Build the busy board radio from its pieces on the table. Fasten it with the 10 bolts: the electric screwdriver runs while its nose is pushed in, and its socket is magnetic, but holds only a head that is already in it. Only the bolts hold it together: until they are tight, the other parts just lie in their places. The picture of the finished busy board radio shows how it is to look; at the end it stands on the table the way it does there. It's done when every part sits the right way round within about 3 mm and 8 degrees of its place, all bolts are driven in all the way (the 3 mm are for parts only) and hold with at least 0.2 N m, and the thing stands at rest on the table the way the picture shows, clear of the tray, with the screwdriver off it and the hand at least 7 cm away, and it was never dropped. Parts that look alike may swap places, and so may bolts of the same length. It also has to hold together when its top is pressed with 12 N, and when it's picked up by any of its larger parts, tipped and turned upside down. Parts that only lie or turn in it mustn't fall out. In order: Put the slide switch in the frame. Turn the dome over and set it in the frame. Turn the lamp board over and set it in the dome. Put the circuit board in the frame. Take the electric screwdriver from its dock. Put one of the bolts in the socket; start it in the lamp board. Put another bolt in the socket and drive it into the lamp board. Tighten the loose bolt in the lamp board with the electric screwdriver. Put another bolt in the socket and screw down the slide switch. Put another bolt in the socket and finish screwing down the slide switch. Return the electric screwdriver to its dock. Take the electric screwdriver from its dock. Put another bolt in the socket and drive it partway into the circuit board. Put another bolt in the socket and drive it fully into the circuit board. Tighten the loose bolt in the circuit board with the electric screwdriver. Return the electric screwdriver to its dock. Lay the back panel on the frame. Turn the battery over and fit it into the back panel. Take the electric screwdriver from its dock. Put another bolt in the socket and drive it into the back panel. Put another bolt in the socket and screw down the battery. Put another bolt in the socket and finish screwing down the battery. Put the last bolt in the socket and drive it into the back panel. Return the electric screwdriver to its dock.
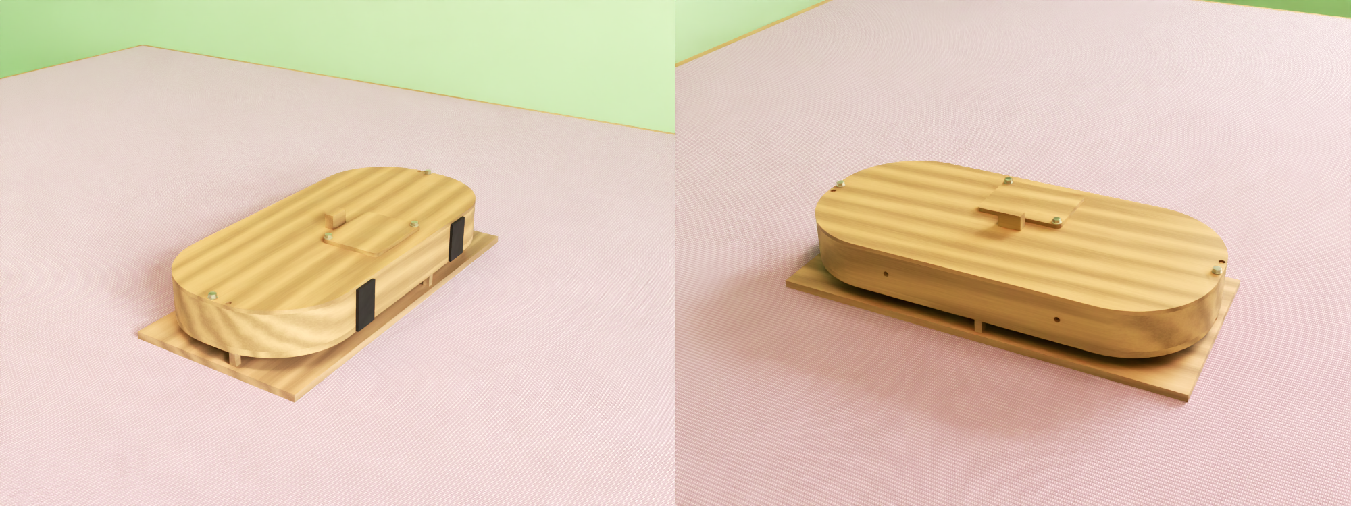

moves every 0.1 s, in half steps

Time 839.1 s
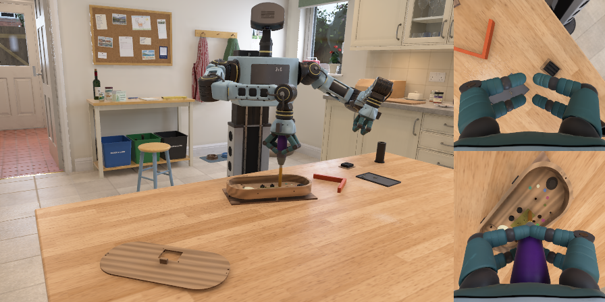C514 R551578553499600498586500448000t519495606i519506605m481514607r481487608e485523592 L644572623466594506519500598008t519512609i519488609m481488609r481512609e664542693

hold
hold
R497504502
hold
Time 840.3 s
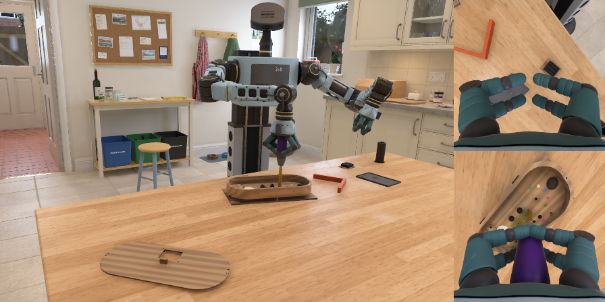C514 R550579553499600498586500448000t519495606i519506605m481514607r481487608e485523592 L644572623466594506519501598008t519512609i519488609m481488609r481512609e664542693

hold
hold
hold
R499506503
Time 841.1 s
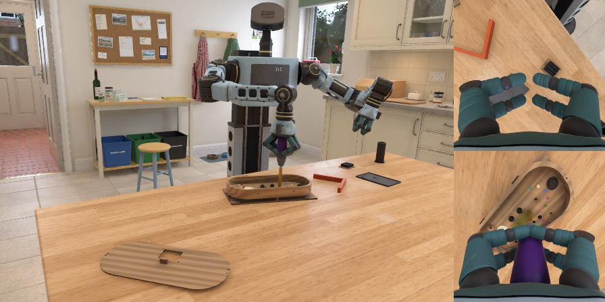C514 R551579553499600498586500448000t519495606i519506605m481514607r481487608e485523592 L644572623466594506519500598008t519512609i519488609m481488609r481512609e664542693

hold
Re518572520
hold
R497508502
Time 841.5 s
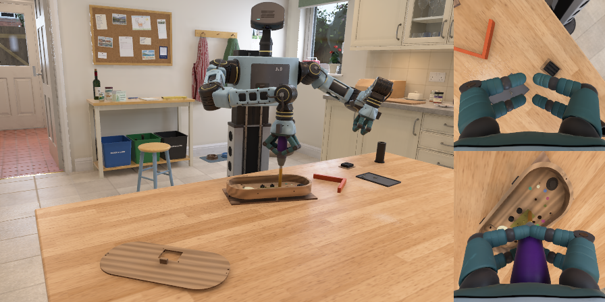C514 R550579553499600499586500449000t519495606i519506605m481514607r481487607e487530594 L644571623466594506519500598008t519512609i519488609m481488609r481512609e664542693

hold
hold
hold
R497506502
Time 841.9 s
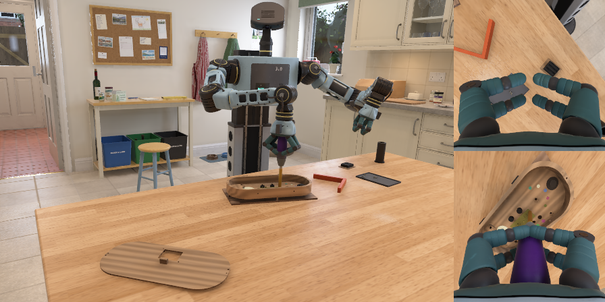C514 R551579553499600498586500448000t519495606i519506605m481514607r481487607e487532594 L644572623466594506519501598008t519512609i519488609m481488609r481512609e664542693

hold
hold
hold
hold
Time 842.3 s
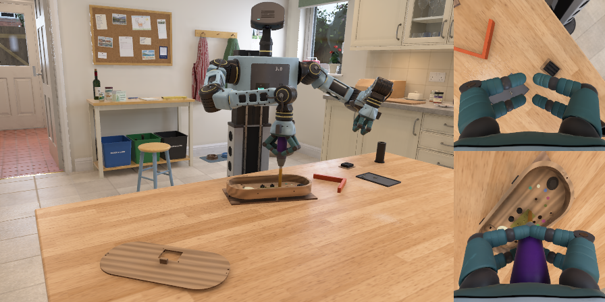C514 R550579553499600498586500449000t519495605i519506605m481514607r481487607e487532594 L644572623466594506519501598008t519512609i519488609m481488609r481512609e664542693

hold
hold
hold
Ri500490492
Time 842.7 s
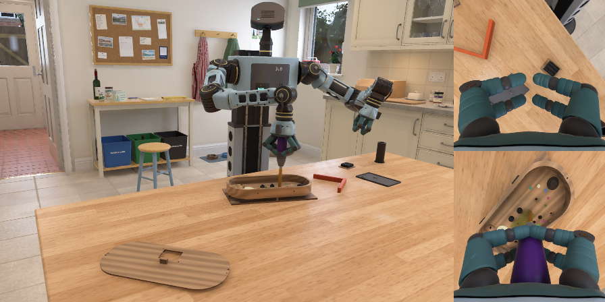C514 R550580553499600498586500449000t519495605i519506605m481515607r481487607e487532594 L644572623466594506519501598008t519512609i519488609m481488609r481512609e664542693

hold
R498506501
hold
hold
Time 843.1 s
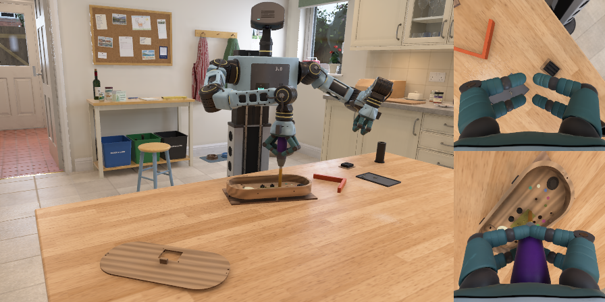C514 R550580553499600498586500449000t519495605i519506605m481515607r481487607e487532594 L644572623466594506519501598008t519512609i519488609m481488609r481512609e664542693

hold
hold
hold
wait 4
Re513532511
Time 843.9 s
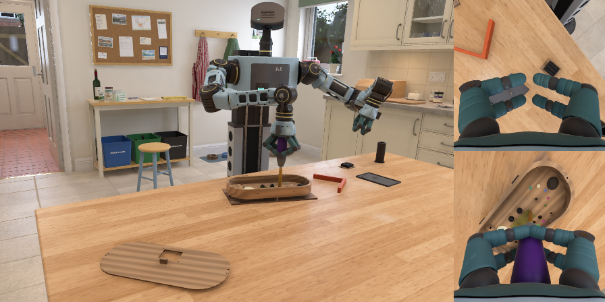C514 R550580553499600498586500449000t519495605i519506605m481515607r481487607e487532594 L644572623466594506519501598008t519512609i519488609m481488609r481512609e664542693

R497502502
R496500500
R484500500500500488500
R468502500500500472500
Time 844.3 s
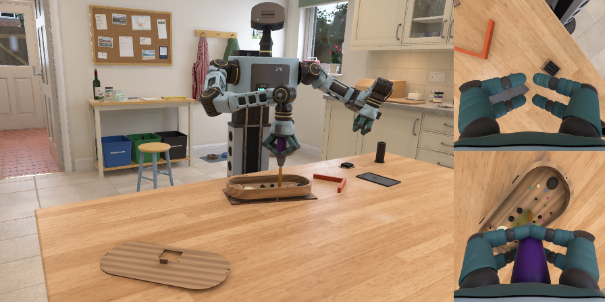C514 R550579553500600499586499449000t519495605i519506605m481514607r481487607e488536596 L644572623466594506519501598008t519512609i519488609m481488609r481512609e664542693

R450504501503500460500
R441506501503500452500
R443510500503502452500
R445516501503502452500
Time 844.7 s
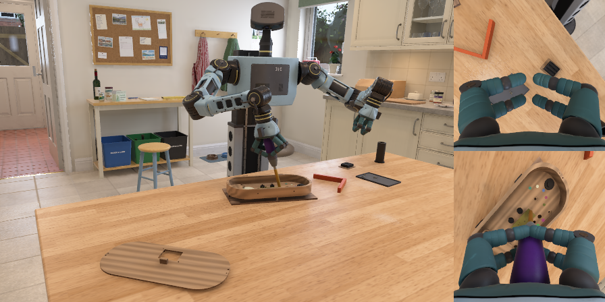C514 R541580553529596500582475448000t519495605i519506605m481514607r481487607e472541601 L644571623466594506519500598008t519512609i519488609m481488609r481512609e664542693

R449518499503500452500
R452522500502500451500
R462516498502500462500
R475506500
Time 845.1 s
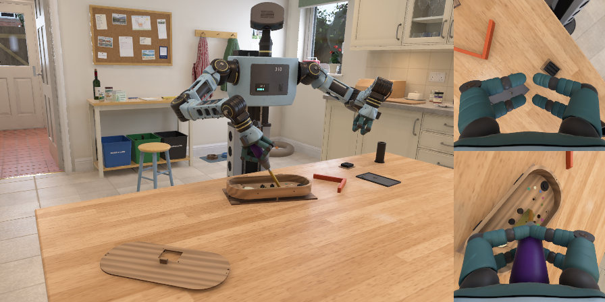C514 R534583552552585501573456448000t519495606i519506605m481514607r481487608e459544610 L643571623466594506519500598008t519512609i519488609m481488609r481512609e664542693

R487494501
R489488501
R492488502
R495492503
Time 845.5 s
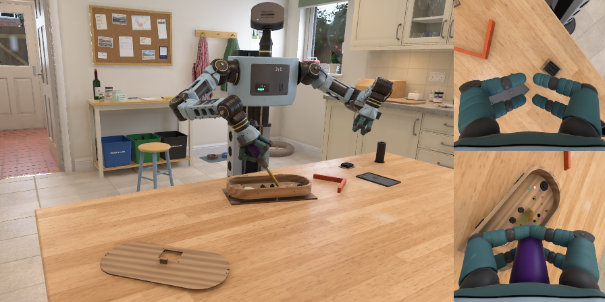C514 R533582552553585501572455448000t519495606i519506605m481514607r481487608e457544611 L644571623466594506519500598008t519512609i519488609m481488609r481512609e664542693

hold
hold
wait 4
R501494502498500501500
R504490503498500505500
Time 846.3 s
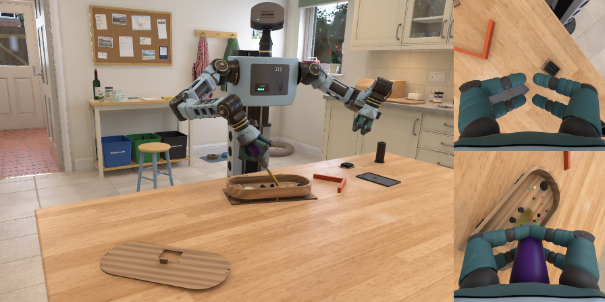C514 R533582552553585501573455448000t519495606i519506605m481514607r481487608e457544611 L643571623466594506519500598008t519512609i519488609m481488609r481512609e664542693

R514478504499500514500
R528466505499500526500
R547454506498500542500
R562446504496500555500
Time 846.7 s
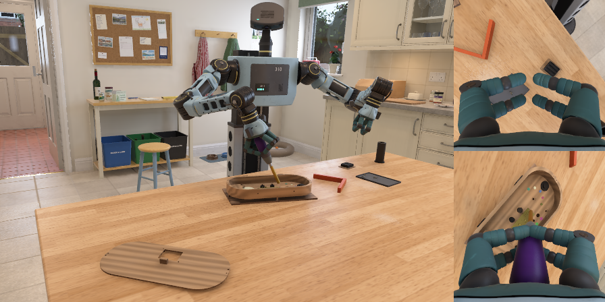C514 R538577553538593501579468448000t519495606i519506605m481514607r481487608e462542606 L643571623466594506519500598008t519512609i519488609m481488609r481512609e664542693

R568434503496500562500
R565422502497500559500
R553416505496500550500e609424448
R539418508497500536500e580418462
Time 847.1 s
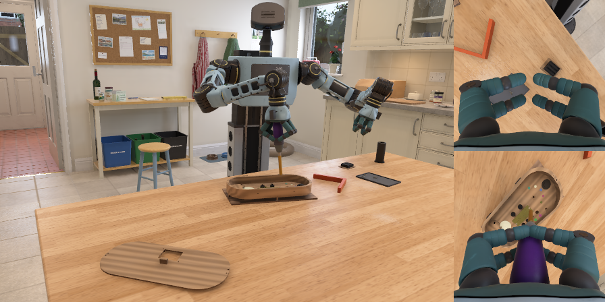C514 R548565553506600499586495449000t519495606i519506605m481514607r481487608e482533595 L644572623466594506519500598008t519512609i519488609m481488609r481512609e664542693

R522430506497500523500e546426476
R509444504
R501466502
R500482500e504484495
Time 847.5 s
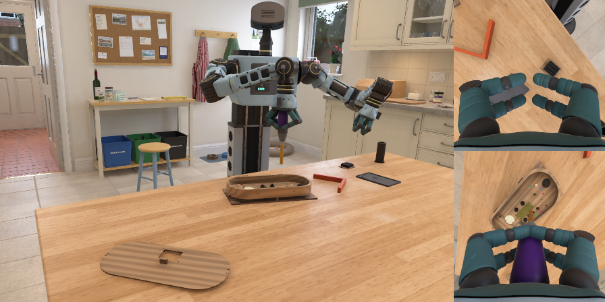C514 R550556553499600498586500449000t519495606i519506605m481514607r481487608e488523592 L644572623466594506519500598008t519512609i519488609m481488609r481512609e664542693

hold
R498496501
hold
hold
hold
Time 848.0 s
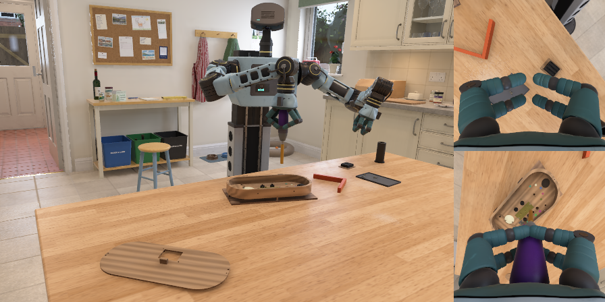C514 R550556553499600498586500449000t519495606i519506605m481514607r481487608e488522591 L644571623466594506519500598008t519512609i519488609m481488609r481512609e664542693

hold
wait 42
R497494504
R497490502
R497484502e501484497
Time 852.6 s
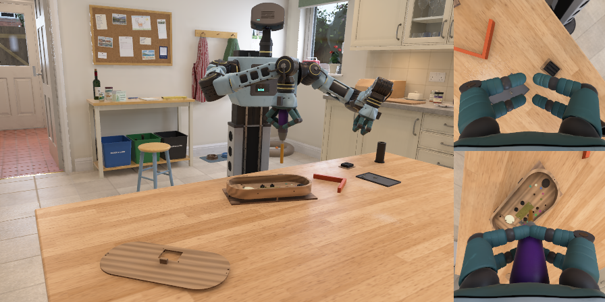C514 R550555553499600498586500449000t519495606i519506605m481514607r481487608e488522591 L644572623466594506519500598008t519512609i519488609m481488609r481512609e664542693

R497480502
R499476503e501472497
R497474504
R499476503e501474497
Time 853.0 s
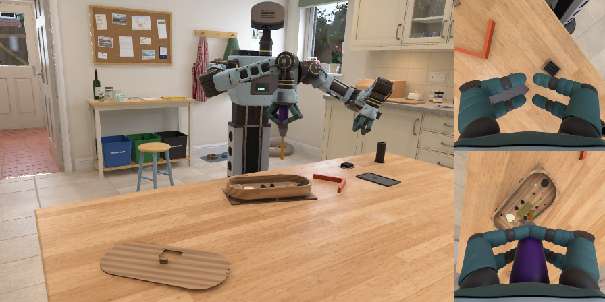C514 R550552553499600498586500449000t519495606i519506605m481514607r481487608e487518591 L644571623466594506519500598008t519512609i519488609m481488609r481512609e664542693

R497486504
hold
hold
hold
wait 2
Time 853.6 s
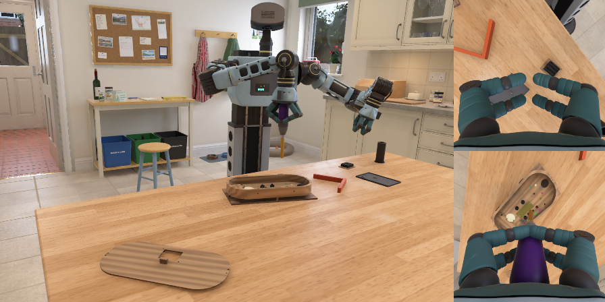C514 R550551553499600498586500449000t519495606i519506605m481514607r481487608e487516591 L644572623466594506519500598008t519512609i519488609m481488609r481512609e664542693

B500501504
B500503515
R499496503 B500506531
B500509546
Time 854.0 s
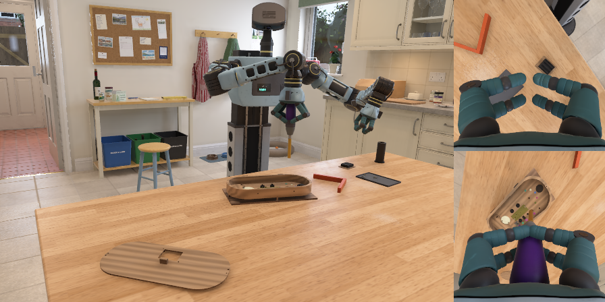C514 R559551554500600498589500454000t519495606i519506605m481514607r481487608e493516589 L649571630466594504513500599008t519512609i519488609m481488609r481512609e665542699

B499512558
B499514567
B499515573
B499515576
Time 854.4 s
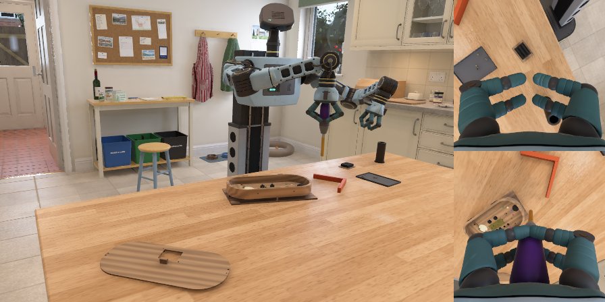C514 R592551563500600498596500472000t519495606i519506605m481514607r481487608e518516584 L665572654465594497493500600008t519512609i519488609m481488609r481512609e667542724

B499515574
B499514568
B499512559
B500509547
